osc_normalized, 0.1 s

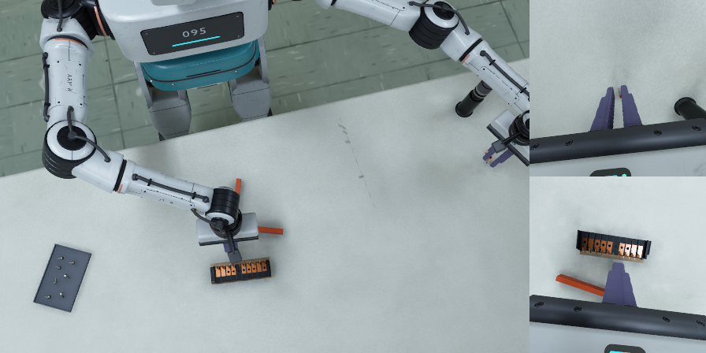R 547 -24 57, 21 -2 -98, -11 -99 0, 0. L 458 678 42, 4 1 -100, -89 -44 -4, 14. Base. Camera 727 7 1278, -27 7 -96, 22 97 1

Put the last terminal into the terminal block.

[0.000, 0.000, 0.000, 0.000, 0.000, 0.000, 1.00, -0.004, 0.003, -0.034, 0.001, 0.008, 0.001, 0.78, 0.000, 0.000, 0.000]
